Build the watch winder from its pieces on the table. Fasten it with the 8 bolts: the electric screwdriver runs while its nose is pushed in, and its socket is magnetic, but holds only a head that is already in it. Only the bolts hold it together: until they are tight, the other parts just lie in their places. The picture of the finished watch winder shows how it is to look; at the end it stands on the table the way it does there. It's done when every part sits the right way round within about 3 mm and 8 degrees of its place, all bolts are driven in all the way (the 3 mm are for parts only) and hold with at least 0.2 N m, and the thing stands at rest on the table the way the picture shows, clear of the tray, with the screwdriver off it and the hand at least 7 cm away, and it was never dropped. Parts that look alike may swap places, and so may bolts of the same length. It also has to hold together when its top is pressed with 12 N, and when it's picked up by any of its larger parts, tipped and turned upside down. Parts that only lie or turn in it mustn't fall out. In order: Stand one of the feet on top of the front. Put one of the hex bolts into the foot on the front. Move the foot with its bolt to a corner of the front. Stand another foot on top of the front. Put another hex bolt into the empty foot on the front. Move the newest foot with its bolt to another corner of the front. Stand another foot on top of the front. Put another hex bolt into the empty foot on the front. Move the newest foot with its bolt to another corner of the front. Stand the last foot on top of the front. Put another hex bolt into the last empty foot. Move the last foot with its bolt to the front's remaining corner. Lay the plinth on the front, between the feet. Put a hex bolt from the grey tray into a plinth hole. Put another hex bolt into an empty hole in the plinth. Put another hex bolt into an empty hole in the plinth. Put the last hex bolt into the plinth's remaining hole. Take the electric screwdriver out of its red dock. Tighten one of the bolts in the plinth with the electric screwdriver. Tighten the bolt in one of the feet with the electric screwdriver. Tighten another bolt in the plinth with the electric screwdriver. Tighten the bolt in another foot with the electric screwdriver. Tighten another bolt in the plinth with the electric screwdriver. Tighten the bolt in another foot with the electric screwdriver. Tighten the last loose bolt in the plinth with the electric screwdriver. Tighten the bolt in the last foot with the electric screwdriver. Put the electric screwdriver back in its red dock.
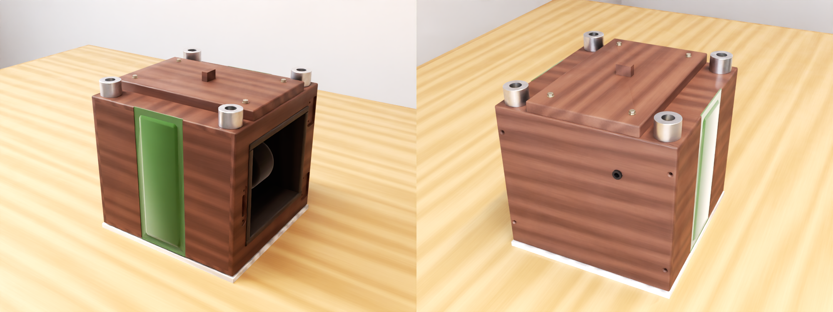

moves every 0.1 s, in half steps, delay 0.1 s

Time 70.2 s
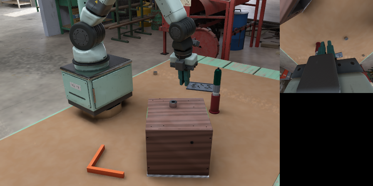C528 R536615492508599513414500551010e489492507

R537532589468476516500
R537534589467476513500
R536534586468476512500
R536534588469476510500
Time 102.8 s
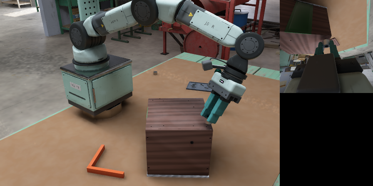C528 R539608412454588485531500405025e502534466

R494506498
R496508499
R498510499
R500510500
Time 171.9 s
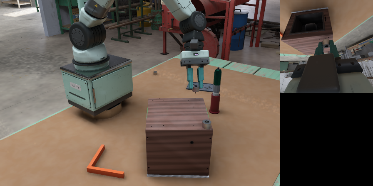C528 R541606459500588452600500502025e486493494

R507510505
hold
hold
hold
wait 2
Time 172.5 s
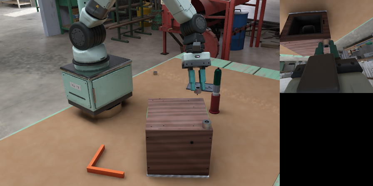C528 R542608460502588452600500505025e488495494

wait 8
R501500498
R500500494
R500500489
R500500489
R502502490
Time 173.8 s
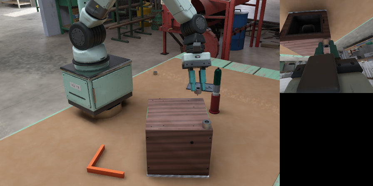C528 R542608458502588452600500505025e487495493

R502502490
R502500490
R502500490
R502500490
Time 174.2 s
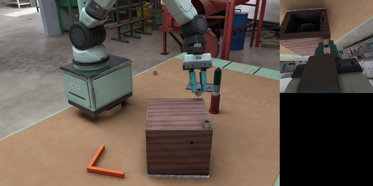C528 R543608456502588452600500505025e488496492

R500500489
R500502489
R501504492
R500506494
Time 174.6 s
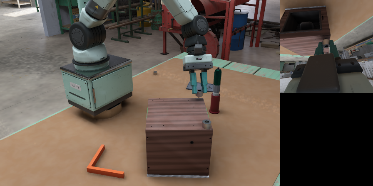C528 R543608454502588452600500505025e488496491

R500508496
R500510500
R501512503
R501512503
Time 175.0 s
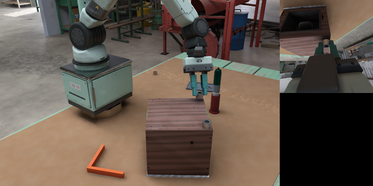C528 R543610453502588452600500505025e488497491

R500512500
R498510499
R498510499
R500508500
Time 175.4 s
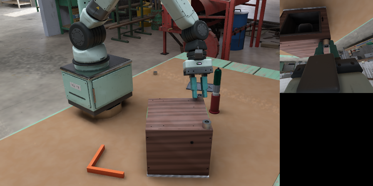C528 R543612453502588452600500505025e490498490

R500500500
hold
hold
hold
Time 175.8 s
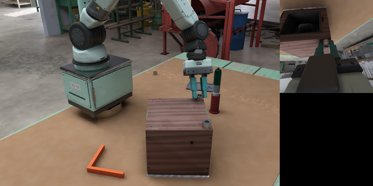C528 R543612453502588452600500505025e490498490

hold
hold
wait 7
R500500496
R498500495
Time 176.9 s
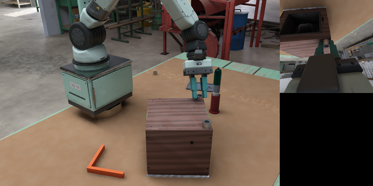C528 R543612453502588452600500505025e490498490

hold
hold
R500500500
R501500503
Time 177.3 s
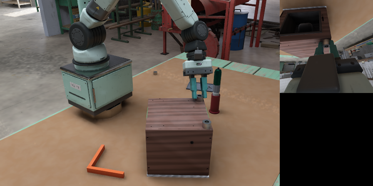C528 R543612453502588452600500505025e490498490

hold
hold
hold
hold
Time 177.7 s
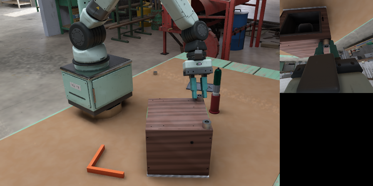C528 R543612453502588452600500505025e490498490

hold
hold
hold
hold
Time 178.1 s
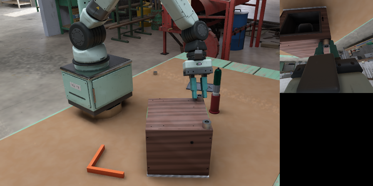C528 R543612453502588452600500505025e490498490

hold
hold
hold
R500500500501500498515
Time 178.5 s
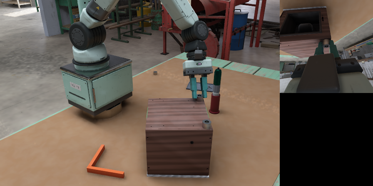C528 R543612453502588452600500505025e490498490

R500500500501500498509
R500500500500500500500
hold
hold
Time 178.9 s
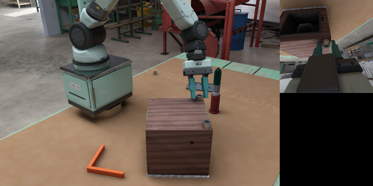C528 R543612453503588452600500505034e490498490

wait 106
R500486500
R500466500
R498458512504500500500
R494466532513500500504
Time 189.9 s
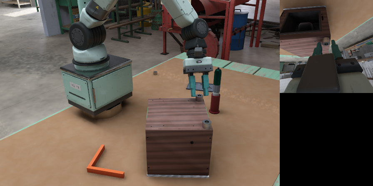C528 R543609453503588452600500505034e488496491

R491482565525500501500
R486496595537500503500
R482508613544500503500
R480514616544500502500
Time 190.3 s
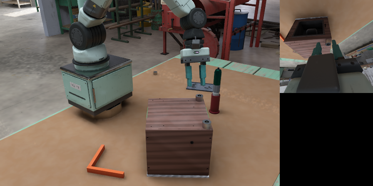C528 R541605465502594467600500505038e482492491

R479518614542500501500
R479520618544500503500
R480524616542498503500
R482526613540498502500
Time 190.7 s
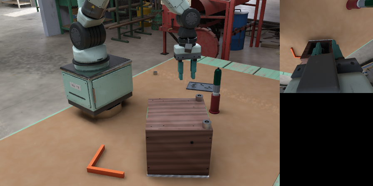C528 R536608490500600497600500505038e478492487

R480528612537496503500
R480526610537496503500
R482526613537494503500
R483524609533492504500
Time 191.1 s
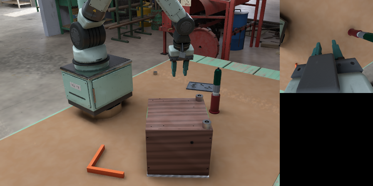C528 R532613513498597524600500508038e481497481

R485524610531492503500
R485526610531492503500
R484528607528490504500
R484528605526488503500
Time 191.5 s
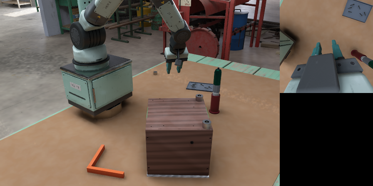C528 R529619536494589545599500513038e489507475

R483528609525488503500
R482528606522490504500
R482530606519488505500
R482530604518488504500
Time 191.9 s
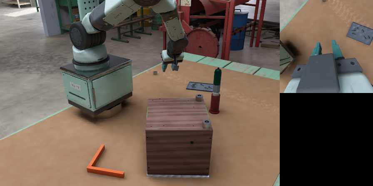C528 R525624559487580559598500522038e501521475

R483530603514488503500
R484532601512488502500
R484532601507486503500
R485532603506486502500
